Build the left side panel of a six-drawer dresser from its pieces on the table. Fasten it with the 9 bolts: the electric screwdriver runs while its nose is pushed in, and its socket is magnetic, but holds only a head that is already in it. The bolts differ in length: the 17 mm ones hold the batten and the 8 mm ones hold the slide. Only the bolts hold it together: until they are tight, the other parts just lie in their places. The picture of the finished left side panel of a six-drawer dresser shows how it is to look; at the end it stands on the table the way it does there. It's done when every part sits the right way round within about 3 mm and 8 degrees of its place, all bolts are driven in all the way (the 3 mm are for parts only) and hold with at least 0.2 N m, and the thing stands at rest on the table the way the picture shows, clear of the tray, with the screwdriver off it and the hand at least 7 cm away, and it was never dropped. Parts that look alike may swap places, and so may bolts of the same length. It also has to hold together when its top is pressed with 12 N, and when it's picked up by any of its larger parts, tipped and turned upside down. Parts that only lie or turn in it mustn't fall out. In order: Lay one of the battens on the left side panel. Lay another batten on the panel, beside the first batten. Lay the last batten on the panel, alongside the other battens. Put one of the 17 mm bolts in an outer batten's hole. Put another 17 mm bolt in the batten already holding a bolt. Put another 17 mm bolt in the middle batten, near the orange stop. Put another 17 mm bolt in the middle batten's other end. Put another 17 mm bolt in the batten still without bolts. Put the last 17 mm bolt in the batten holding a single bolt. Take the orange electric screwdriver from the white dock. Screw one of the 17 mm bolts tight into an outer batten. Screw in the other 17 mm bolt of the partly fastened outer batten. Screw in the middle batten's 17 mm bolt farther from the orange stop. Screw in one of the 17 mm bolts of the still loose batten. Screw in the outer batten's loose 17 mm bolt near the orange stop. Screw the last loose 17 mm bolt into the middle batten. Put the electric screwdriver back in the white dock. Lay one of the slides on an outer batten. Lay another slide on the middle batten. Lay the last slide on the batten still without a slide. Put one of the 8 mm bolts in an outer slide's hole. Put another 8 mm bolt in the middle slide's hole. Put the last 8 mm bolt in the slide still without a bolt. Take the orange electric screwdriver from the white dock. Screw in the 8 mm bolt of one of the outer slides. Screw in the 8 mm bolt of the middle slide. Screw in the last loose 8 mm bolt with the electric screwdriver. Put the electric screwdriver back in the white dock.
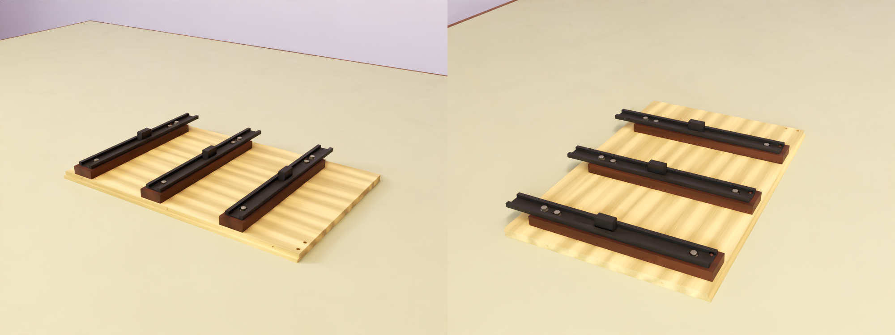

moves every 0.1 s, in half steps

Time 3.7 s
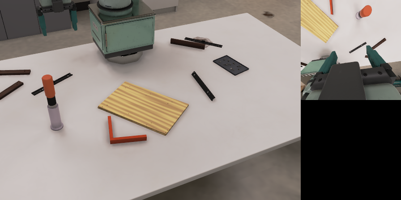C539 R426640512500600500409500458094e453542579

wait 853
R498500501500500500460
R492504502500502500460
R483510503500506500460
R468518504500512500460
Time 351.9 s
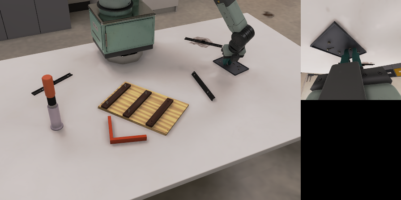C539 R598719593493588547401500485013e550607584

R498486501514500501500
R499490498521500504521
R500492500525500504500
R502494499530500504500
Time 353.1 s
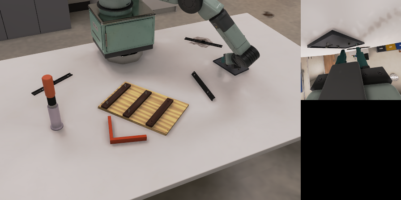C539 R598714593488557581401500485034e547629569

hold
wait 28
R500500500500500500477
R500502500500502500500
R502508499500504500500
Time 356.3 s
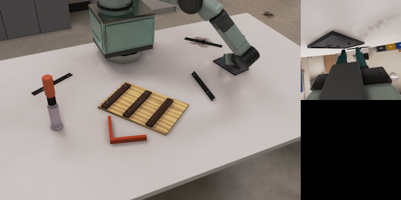C539 R598715593488557581401500485023e547629569

R502512499500504500500
R502514499
R502514499
R502512499
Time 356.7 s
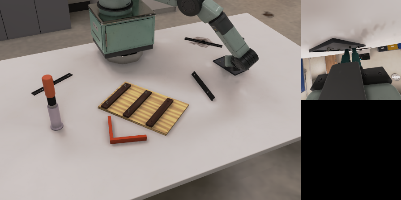C539 R598717593489557581401500487011e546632568

R502508499
R500506500
R500504500
hold
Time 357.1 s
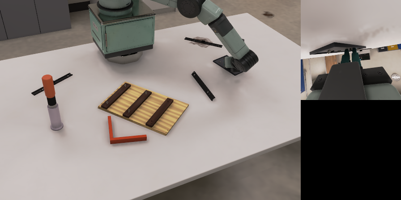C539 R598719593489557581401500487011e546633569

R500504500500502500489
hold
hold
hold
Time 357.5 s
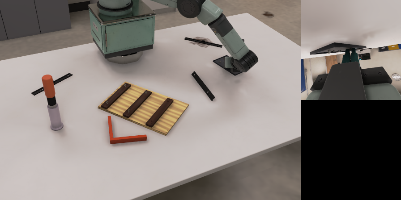C539 R599719593490557582401500488006e546633568

hold
hold
hold
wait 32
R497500499
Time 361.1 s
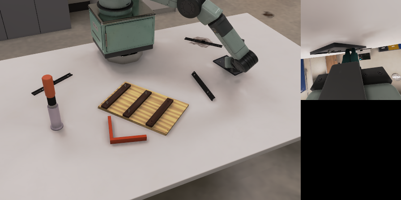C539 R599719593490557582401500488006e546633568

R497494499
R493484492496498500500
R486476483493498499500
R474472469489498497500
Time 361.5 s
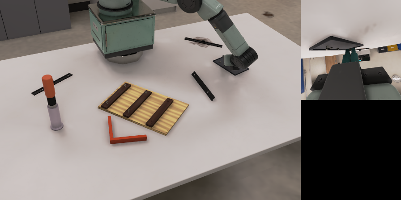C539 R596715590490560579401500487006e546628568

R461468455485498497500
R450468439478498498500
R440474428474498498500
R433478421471496498500e476414495
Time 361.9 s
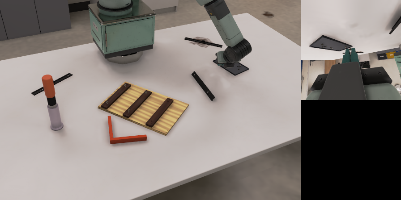C539 R585709577491572568401500486006e542610564

R430482420470496496500
R431484421470496496500
R431486421470496496500
R431488424470496496500
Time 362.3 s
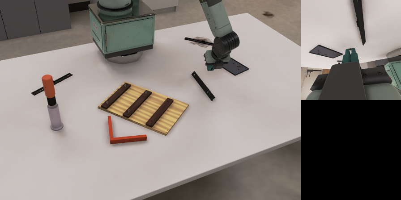C539 R570706559492586551401501483006e536594563

R429490425470496496500
R431490424470496496500
R432490423470496496500
R430490420470498496500
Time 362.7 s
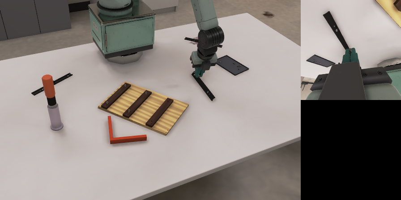C539 R555704543494595530402500480006e529583562

R430492420470496496500
R431496421469496494500
R431500421469496494500
R431500421471498493500
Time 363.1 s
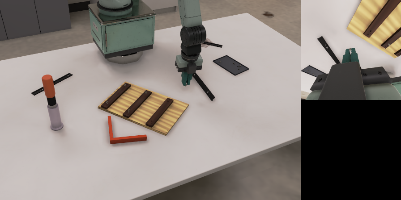C539 R540703525498600509402500478006e521576560

R432498423471498493500
R431500421469496494500
R431504421469496494500
R432506423471498493500
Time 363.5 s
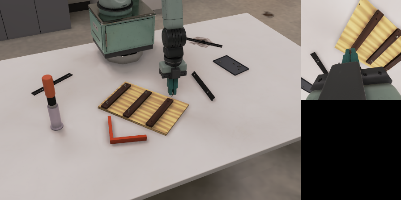C539 R526704509503599487403500476006e512573554

R432508423471498493500
R435512424473496492500
R438516429474496494500
R452520442479498496500
